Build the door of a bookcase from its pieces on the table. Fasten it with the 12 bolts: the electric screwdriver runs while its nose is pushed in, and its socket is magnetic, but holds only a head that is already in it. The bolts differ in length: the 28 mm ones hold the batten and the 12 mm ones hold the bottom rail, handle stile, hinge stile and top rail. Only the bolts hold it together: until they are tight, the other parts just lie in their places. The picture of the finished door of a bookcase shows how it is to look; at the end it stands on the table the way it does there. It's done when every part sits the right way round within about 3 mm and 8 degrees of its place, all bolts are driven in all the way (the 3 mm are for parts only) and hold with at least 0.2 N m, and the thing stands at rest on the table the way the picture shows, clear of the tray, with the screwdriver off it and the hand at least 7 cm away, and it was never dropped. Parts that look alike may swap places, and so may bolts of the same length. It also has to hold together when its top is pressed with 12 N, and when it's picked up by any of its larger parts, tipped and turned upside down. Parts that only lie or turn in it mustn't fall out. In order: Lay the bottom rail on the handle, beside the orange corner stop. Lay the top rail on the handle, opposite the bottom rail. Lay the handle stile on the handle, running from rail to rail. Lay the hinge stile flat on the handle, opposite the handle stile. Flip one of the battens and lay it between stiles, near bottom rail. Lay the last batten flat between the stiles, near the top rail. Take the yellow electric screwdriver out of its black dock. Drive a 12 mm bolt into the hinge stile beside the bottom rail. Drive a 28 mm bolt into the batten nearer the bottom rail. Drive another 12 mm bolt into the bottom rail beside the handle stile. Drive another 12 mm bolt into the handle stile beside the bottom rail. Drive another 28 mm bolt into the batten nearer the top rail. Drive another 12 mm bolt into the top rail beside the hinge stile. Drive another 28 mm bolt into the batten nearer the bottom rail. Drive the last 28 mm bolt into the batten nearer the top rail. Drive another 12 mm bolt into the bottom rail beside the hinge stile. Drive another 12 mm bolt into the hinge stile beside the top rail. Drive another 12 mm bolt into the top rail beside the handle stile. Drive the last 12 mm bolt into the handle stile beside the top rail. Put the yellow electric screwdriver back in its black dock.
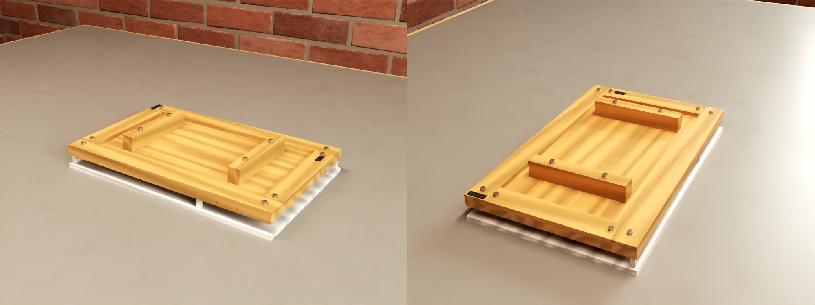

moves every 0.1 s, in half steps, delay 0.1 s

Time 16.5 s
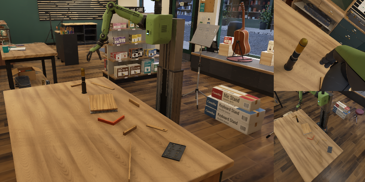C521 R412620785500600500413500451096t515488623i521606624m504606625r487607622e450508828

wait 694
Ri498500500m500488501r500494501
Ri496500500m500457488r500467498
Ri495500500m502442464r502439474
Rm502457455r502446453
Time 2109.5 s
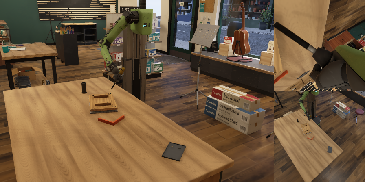C521 R466644714493503400585553495000t535565602i520539566m506538566r490536560e431591822

hold
Rm499508494
hold
hold
Rr500508494
hold
hold
hold
hold
Rm500508494
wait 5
Rr499508495
hold
hold
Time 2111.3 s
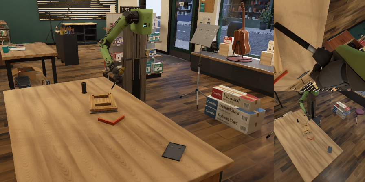C521 R466644714493503400585553495000t535565602i520539566m505538566r490536560e431591822

hold
hold
hold
hold
hold
Rr499508494
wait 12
Rr499507493
hold
hold
hold
hold
Rr500508494
hold
hold
hold
hold
hold
Rm500508495
hold
hold
hold
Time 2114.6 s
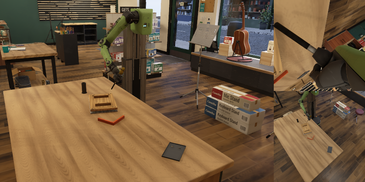C521 R466644714493503400585553495000t535565602i520539566m505538566r490536559e431591822

Rr499508494
hold
hold
hold
hold
hold
hold
Rm500508494
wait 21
Rr499508495
hold
hold
hold
hold
Rr499508494
hold
hold
hold
hold
hold
hold
hold
hold
hold
Rr500508493
hold
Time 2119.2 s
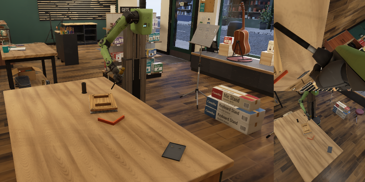C521 R466644714493503400585553495000t535565602i520539566m506538566r490536560e431591822

hold
hold
hold
hold
hold
hold
hold
hold
hold
Rr499508494
hold
hold
hold
Rm499508494
hold
hold
hold
Rm500508494
hold
hold
hold
hold
hold
Rm500508494
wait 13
Rm501508494
hold
hold
Rm500508494
hold
hold
hold
Rm499508494
hold
hold
hold
hold
hold
hold
hold
Rm500508494
hold
Rr499508495
hold
hold
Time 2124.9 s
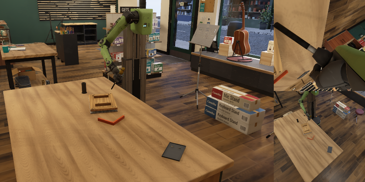C521 R466644714493503400585553495000t535565602i520539566m505538566r490536560e431591822

hold
Rr499508494
hold
hold
hold
hold
hold
hold
Rr500508494
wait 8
Rr499507493
hold
hold
hold
hold
Rm501508494
Rr499508494
hold
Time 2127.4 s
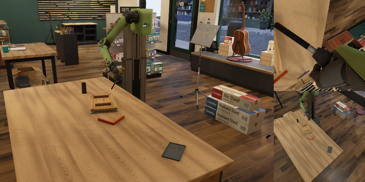C521 R466644714493503400585553495000t535565602i520539566m506538566r490536559e431591822

hold
hold
Rm499508495
hold
hold
hold
Rm500508494
Rr500508494
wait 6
Rr499508494
hold
hold
B501500500
B505500500
B510500500
B516500500
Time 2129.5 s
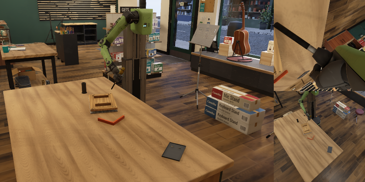C521 R466644713493503400585553495000t535565602i520539566m505538566r490536560e431591822

B521500500
B527500501
B532500501
R503498501 B537500501
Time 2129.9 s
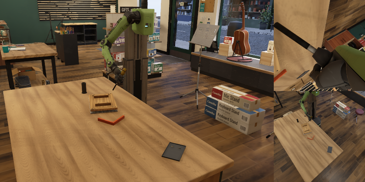C521 R470644706493503400585553495000t535565602i520539566m505538566r490536560e435591814

B541500500
R500498500 B546500501
R500498500 B551500501
B555500501
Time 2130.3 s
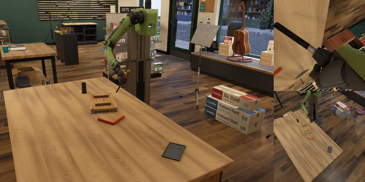C521 R479644691493503400585553495000t535565602i520539566m505538566r490536560e444591799

B559500501
B562500501
B565500501
R501498502 B568500501
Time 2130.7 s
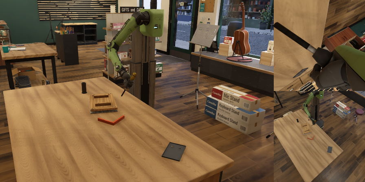C521 R491644670493503400585553495000t535565602i520539566m505538566r490536560e456591778

B571500501
B573500501
B575500501
B576500501
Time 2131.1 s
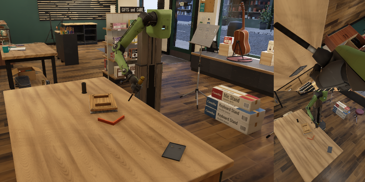C521 R506644644493503400585553496000t535565602i520539566m505538566r490536560e470591752

B577500501
B578500501
B578500501
B578500501
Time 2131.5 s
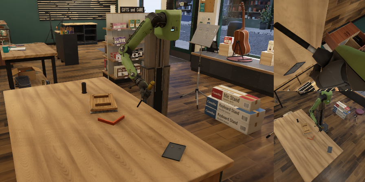C521 R522644616494503400585553496000t535565602i520539566m505538566r490536560e486591724

B577500501
B576500501
B575500501
R502496504 B574500502
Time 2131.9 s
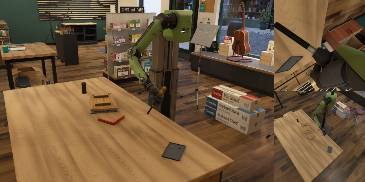C521 R539644588494503400585553496000t535565602i520539566m505538566r490536560e502591696

B571500502
B568500501
B565500501
B563500501
